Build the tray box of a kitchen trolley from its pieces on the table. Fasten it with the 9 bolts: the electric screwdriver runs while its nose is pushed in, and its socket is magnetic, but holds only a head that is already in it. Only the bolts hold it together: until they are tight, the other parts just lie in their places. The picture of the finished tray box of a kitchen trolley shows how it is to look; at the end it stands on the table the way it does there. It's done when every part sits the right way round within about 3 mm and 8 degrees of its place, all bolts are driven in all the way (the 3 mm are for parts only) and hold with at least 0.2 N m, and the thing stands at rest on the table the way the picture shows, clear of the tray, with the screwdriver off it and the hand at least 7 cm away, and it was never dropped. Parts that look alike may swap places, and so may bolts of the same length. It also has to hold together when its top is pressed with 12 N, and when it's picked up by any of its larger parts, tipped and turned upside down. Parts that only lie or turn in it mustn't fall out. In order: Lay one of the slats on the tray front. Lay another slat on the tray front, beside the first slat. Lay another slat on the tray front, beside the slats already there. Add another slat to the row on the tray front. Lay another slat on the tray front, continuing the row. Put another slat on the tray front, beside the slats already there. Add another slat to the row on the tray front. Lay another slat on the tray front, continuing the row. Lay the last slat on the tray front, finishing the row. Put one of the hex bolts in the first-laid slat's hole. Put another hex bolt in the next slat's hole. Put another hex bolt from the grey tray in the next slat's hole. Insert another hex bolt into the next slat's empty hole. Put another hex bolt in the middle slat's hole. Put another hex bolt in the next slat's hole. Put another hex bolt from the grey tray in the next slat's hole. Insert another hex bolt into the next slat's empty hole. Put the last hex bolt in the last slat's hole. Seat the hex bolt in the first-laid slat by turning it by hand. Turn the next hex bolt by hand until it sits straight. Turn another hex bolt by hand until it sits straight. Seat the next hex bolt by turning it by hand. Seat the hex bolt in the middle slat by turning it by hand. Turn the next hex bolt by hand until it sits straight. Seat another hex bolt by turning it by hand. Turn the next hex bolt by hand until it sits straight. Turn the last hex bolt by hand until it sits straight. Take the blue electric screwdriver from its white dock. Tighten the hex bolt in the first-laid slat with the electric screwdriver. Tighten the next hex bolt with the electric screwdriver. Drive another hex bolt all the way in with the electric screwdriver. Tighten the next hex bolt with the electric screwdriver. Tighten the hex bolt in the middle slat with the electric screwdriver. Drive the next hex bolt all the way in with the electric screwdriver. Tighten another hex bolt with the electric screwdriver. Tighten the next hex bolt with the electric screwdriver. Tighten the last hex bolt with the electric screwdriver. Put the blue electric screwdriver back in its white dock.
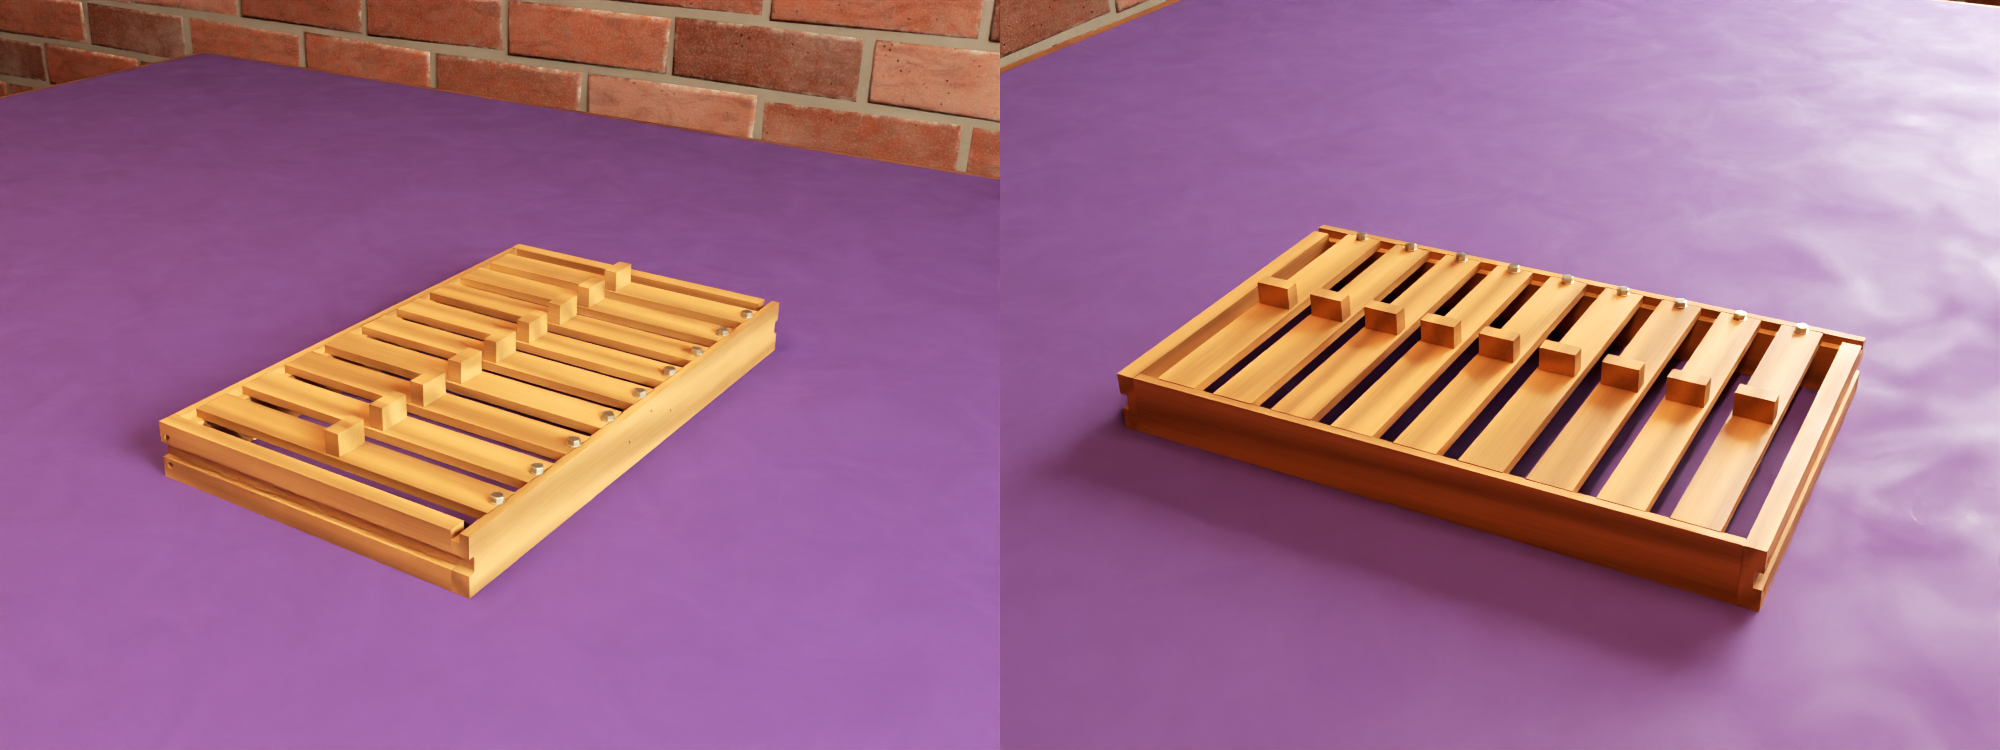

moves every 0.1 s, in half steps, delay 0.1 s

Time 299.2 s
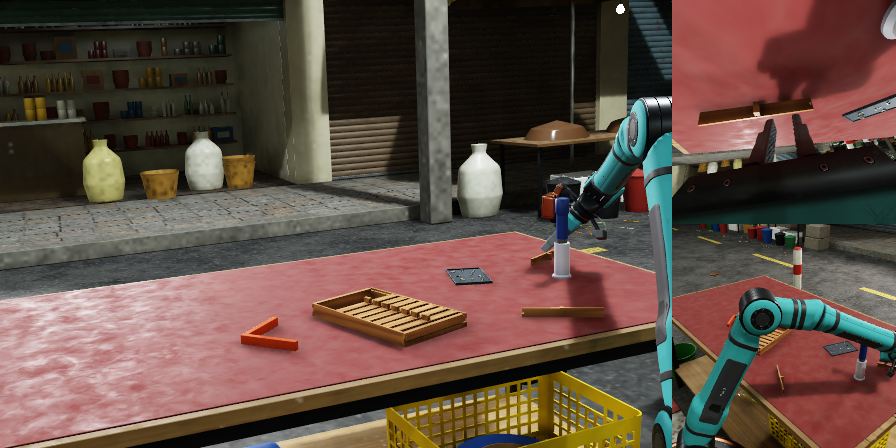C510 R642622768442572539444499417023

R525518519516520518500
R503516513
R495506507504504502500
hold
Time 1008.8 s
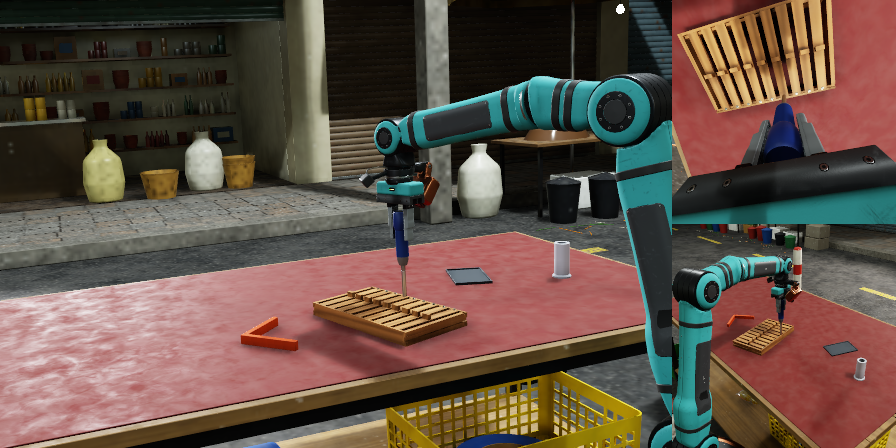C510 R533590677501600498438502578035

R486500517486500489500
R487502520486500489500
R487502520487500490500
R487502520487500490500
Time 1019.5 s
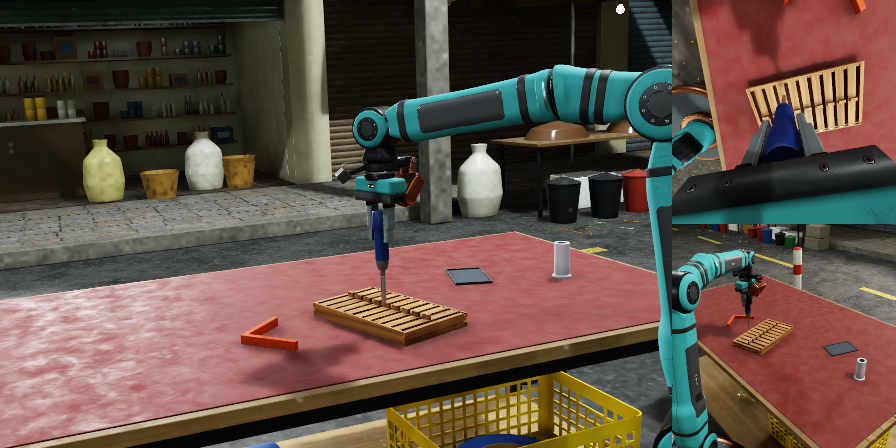C510 R521582635499600499439500579035

R522496472
R511496486
hold
hold
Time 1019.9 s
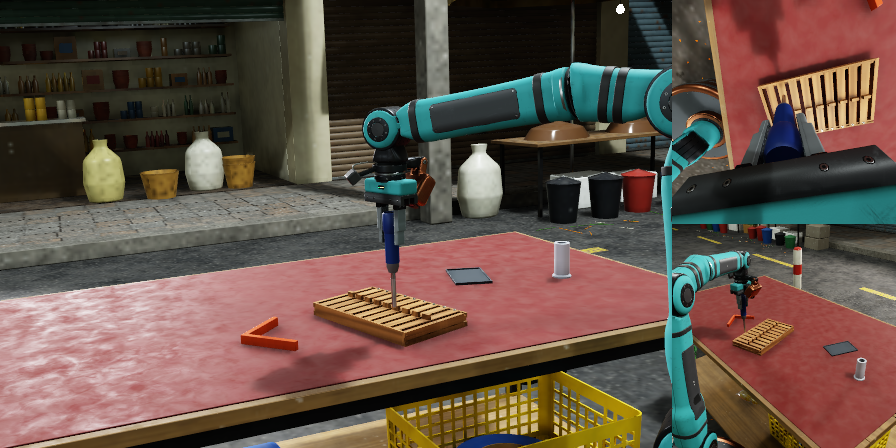C510 R524582630499600499439500579035

R503494500
hold
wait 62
R502496501
R494496508
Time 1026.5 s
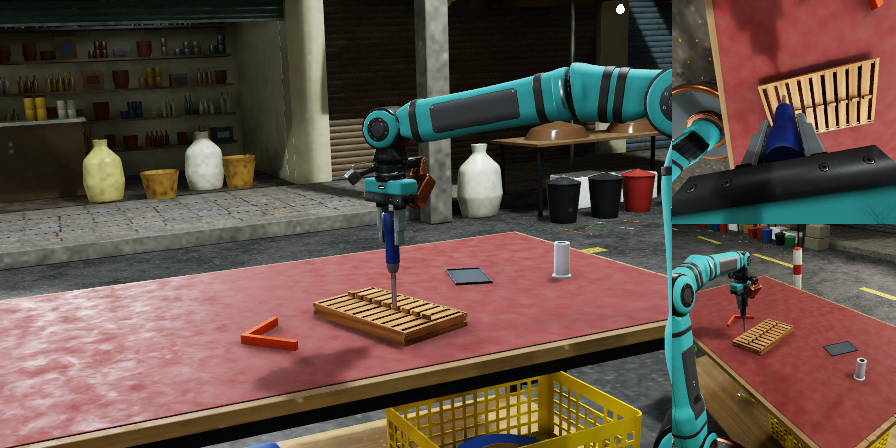C510 R524582630499600499439500579035

R481496521
R464498540
R447500558
R435502571502500501500
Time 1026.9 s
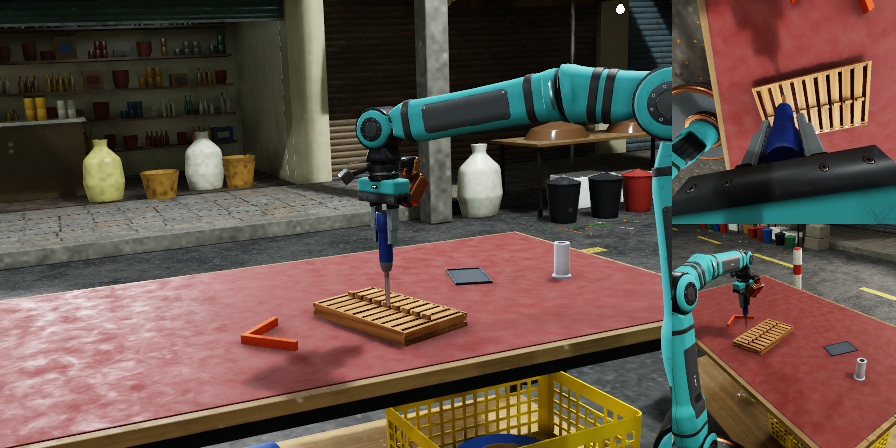C510 R520582635499600499439500579035

R430504577
R433508572
R444514563
R462522542
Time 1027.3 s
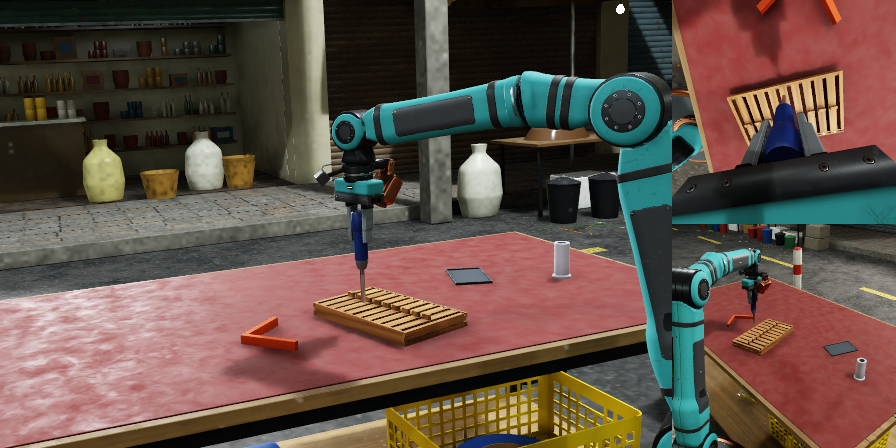C510 R507584648499600499439500579035

R481524521
R496518505
R503506500
R503498500
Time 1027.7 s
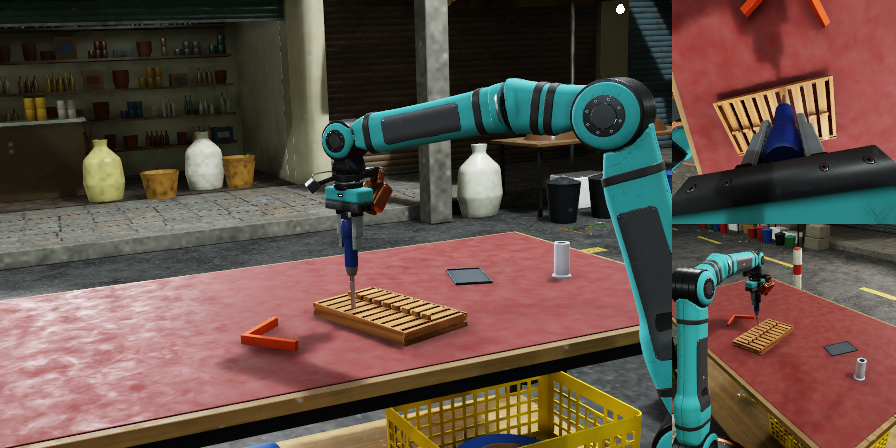C510 R503588652499600500439500579035

hold
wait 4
R504498498
R504504498
R504506498
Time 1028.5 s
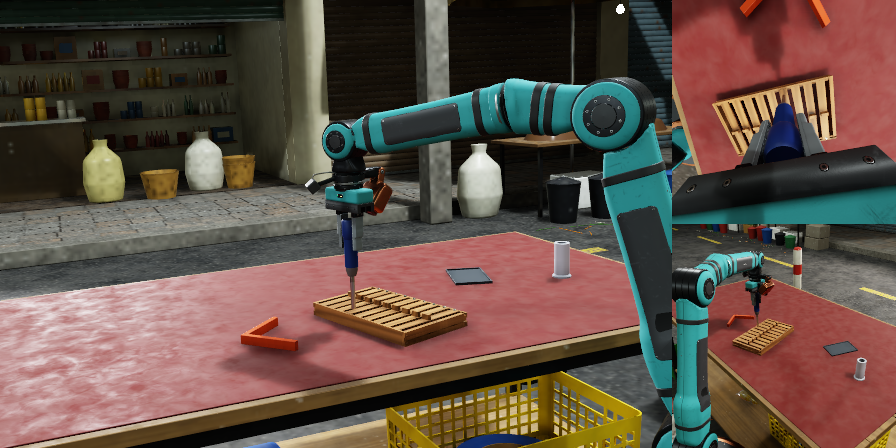C510 R503588652499600500439500579035

R503504500
R503502500
R503500500
R503502500
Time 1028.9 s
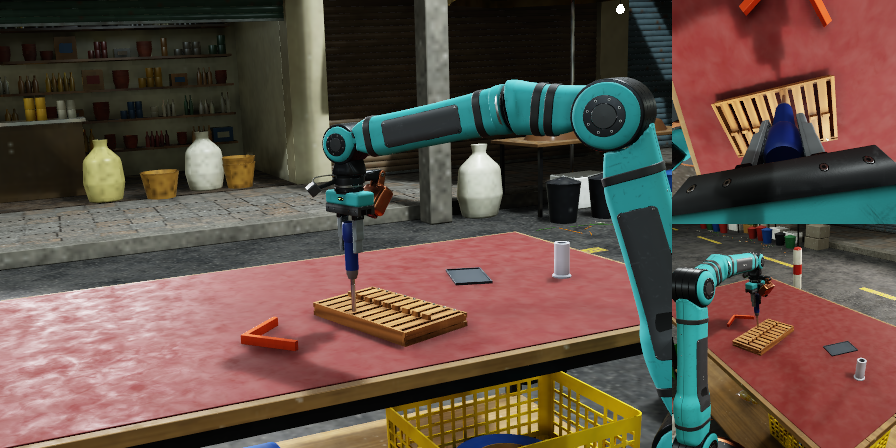C510 R504590652499600500439500579035

R503504500
R501506498
R501506498501500498500
R501508498
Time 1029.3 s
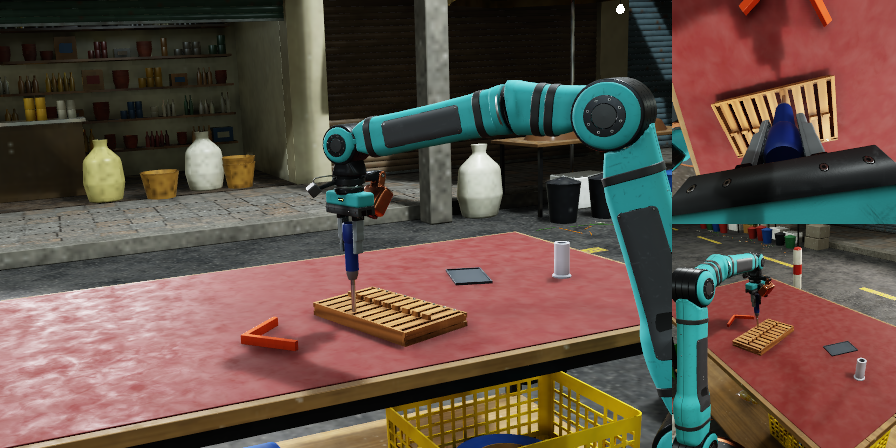C510 R504590652499600500439500579035

R503508500
R502510501
R503496500
hold
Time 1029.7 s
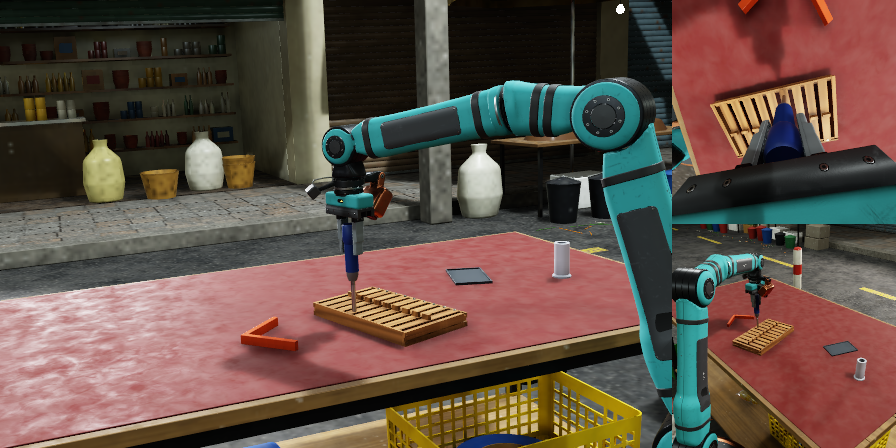C510 R504591652500600500439500579035

hold
R503500500
hold
hold
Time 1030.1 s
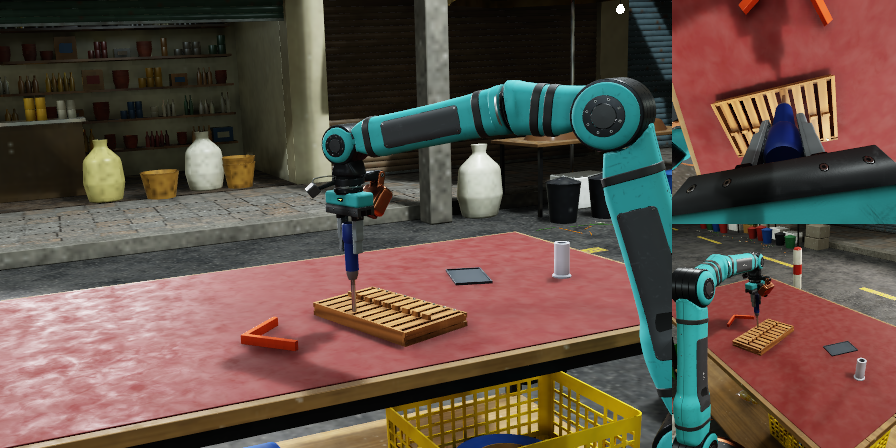C510 R504590652500600500439500579035

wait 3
R504492501
R508478503
R523464516
R544452532
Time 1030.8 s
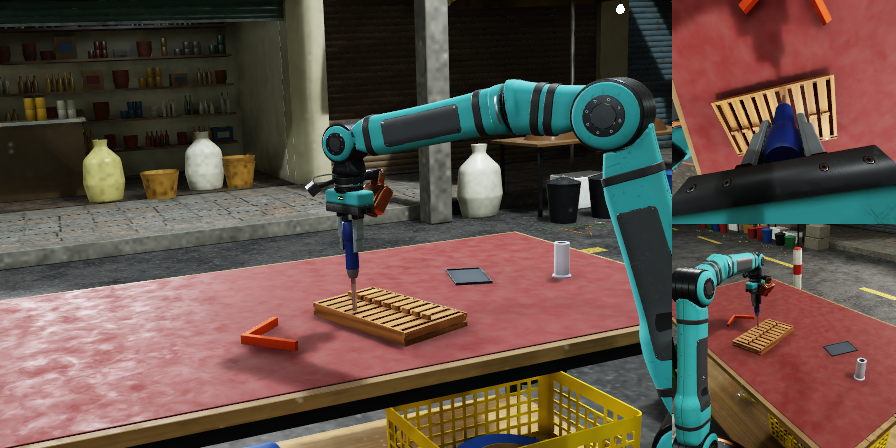C510 R504589653500600500439500579035

R569454551
R585464564
R594476571
R599484572500500500500
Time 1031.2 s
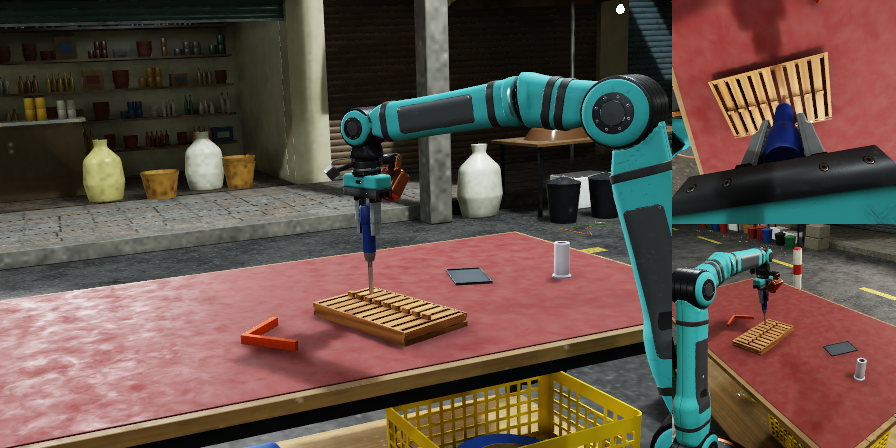C510 R514582660499600500439500579035

R594496568
R584514561
R561528545500500500500
R534534524
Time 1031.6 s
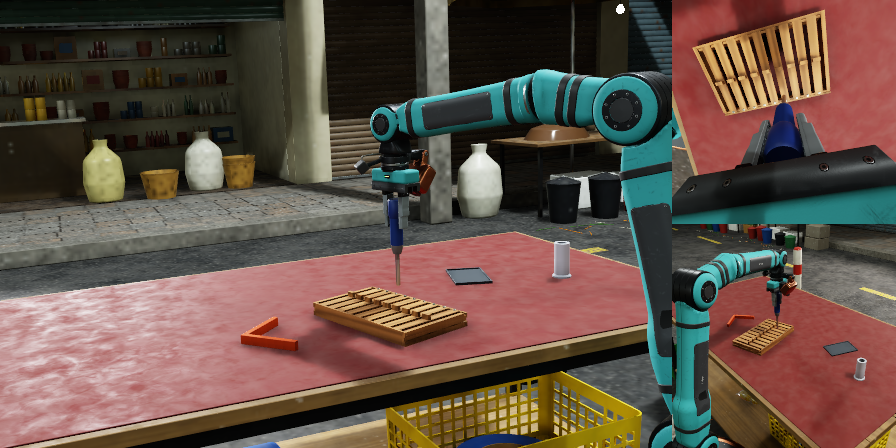C510 R532583674499600499439500579035

R512528507
R503514500
hold
hold
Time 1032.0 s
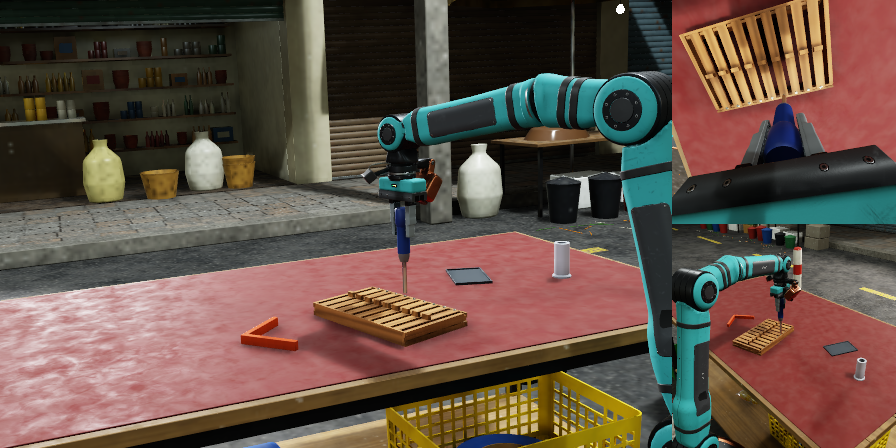C510 R534588676499600499438500579035

R501496498
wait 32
R501500498
R501506498
R501510498
R501512498
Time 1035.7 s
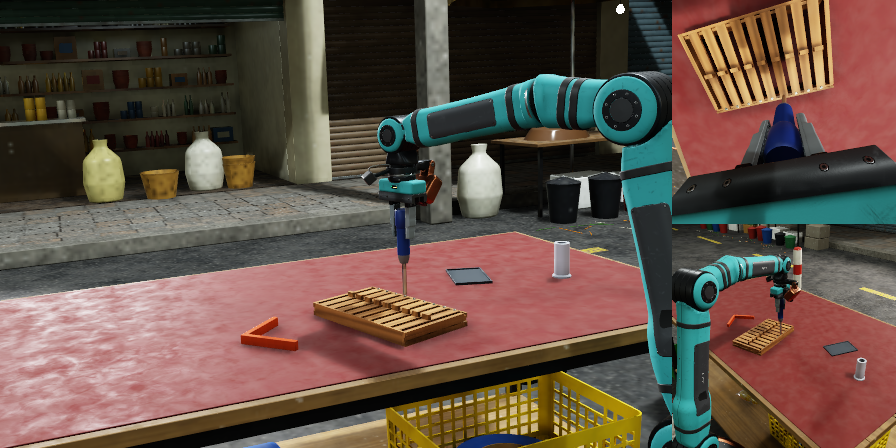C510 R534589676499600499439500579035

R501510498
R501510498
hold
R503502500
